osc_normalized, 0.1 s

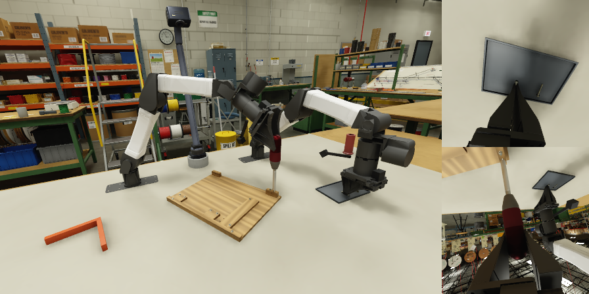R 398 150 948, 74 39 -55, -46 89 1, 35. L 492 375 775, 0 0 -100, -4 100 0, 1. Camera 891 -222 1161, -88 34 -33, 38 93 -5

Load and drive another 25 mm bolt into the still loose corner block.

[0.001, 0.001, -0.003, 0.000, 0.000, 0.000, 0.34, 0.000, 0.000, 0.000, 0.000, 0.000, 0.000, 1.00]
